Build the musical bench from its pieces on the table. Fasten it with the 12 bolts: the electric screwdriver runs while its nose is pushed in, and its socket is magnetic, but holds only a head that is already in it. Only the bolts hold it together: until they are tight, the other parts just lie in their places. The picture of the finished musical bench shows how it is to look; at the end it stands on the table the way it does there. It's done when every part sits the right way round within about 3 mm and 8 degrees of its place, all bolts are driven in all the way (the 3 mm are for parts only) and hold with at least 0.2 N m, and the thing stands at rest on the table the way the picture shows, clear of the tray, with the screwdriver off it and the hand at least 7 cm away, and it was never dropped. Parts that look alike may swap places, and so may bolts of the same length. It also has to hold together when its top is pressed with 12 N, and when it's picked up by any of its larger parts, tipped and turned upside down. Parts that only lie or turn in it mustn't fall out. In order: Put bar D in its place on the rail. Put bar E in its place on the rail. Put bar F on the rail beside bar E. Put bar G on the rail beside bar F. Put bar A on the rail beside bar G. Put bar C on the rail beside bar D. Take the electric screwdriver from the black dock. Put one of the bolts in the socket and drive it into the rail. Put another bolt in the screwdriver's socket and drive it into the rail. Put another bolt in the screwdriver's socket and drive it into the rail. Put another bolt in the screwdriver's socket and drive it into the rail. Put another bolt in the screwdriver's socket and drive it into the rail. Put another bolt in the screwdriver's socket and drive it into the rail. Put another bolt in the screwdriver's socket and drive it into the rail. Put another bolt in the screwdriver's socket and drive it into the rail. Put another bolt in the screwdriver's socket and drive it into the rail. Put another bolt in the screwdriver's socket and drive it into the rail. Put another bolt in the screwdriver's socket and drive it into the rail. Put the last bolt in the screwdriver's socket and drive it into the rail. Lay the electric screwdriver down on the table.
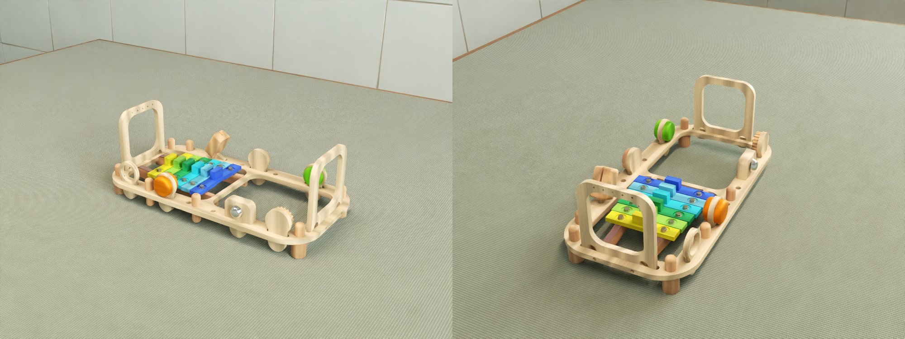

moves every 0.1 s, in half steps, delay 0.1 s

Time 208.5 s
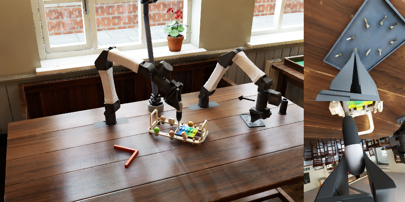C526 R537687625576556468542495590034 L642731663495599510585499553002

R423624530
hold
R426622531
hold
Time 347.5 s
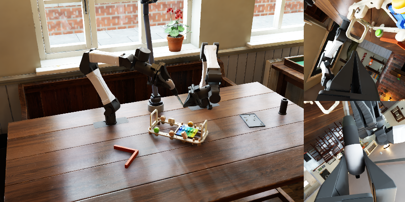C526 R527660639591527469541451577034 L544699648410541514500533406002

R505468503496498487500 L487492499497500505500
R507468502 L487490499
R509468504499498488500 L489488499498498507500
R507468504499498488500 L487486499
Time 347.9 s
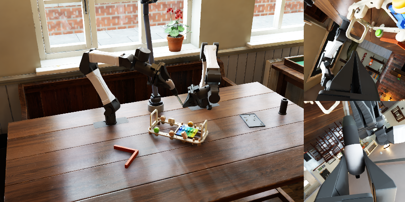C526 R527660640591527469541451577034 L544699648410541514501533406002

R509470504501500489500 L487488499495496504500
R511474503504506493500 L489488497491492496500
R513474503509514495500 L493490496487488489500
R514474504513520496500 L493490496483482484500
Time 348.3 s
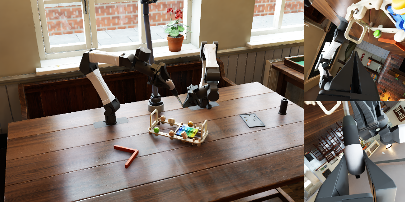C526 R527660639589530466545449574034 L544700648412547509506531405002

R514474504517524495500 L492490494481478484500
R514476504518526497500 L492488494478474489500
R514476504518526497500 L491488490478472494500
R514476504518526497500 L491486490476472496500
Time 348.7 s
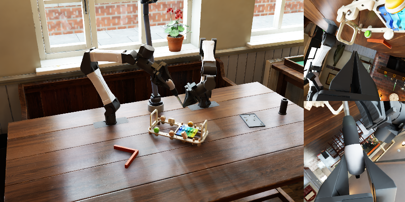C526 R527661639581538454559446560034 L544702648418557491524520405002

R514478504520526497500 L490486488476474496500
R514480506520526497500 L492486488476474494500
R514482506520528497500 L492484488474474495500
R514482506520528497500 L492482486474472495500
